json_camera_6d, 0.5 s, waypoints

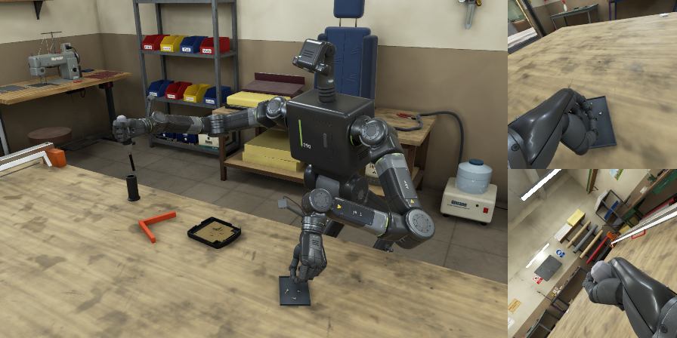R -465 -132 1462, 10 35 -93, -99 -3 -12, 0, tips 35 65 102, 20 37 70, 6 36 70, -9 31 67, -21 29 66. L 105 299 1123, -39 87 30, -20 -39 90, 0, tips 18 -39 106, 20 -52 108, 7 -45 63, -11 -43 56, -22 -42 51. Base. Camera 734, -2 -92 -39
{"right": {"position": [-0.465, -0.132, 1.462], "rotation": [0.071, -0.938, -0.339, -0.992, -0.031, -0.121], "gripper": 0.000, "thumb": [0.035, 0.065, 0.102], "index": [0.020, 0.037, 0.070], "middle": [0.006, 0.036, 0.070], "ring": [-0.009, 0.031, 0.067], "little": [-0.021, 0.029, 0.066]}, "left": {"position": [0.105, 0.299, 1.123], "rotation": [-0.901, -0.289, -0.324, -0.196, -0.395, 0.898], "gripper": 0.000, "thumb": [0.018, -0.039, 0.106], "index": [0.020, -0.052, 0.108], "middle": [0.007, -0.045, 0.063], "ring": [-0.011, -0.043, 0.056], "little": [-0.022, -0.042, 0.051]}, "base": [0.000, 0.000, 0.000]}

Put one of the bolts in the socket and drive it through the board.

{"right": {"position": [-0.445, -0.125, 1.440], "rotation": [0.038, -0.946, -0.322, -0.992, 0.004, -0.127], "gripper": 0.000, "thumb": [0.034, 0.073, 0.097], "index": [0.021, 0.044, 0.052], "middle": [0.005, 0.041, 0.052], "ring": [-0.010, 0.041, 0.045], "little": [-0.023, 0.040, 0.045]}, "left": {"position": [0.100, 0.289, 1.122], "rotation": [-0.885, -0.358, -0.297, -0.131, -0.420, 0.898], "gripper": 0.000, "thumb": [0.018, -0.044, 0.104], "index": [0.020, -0.047, 0.105], "middle": [0.007, -0.045, 0.063], "ring": [-0.011, -0.043, 0.056], "little": [-0.022, -0.042, 0.052]}, "base": [0.000, 0.000, 0.000]}
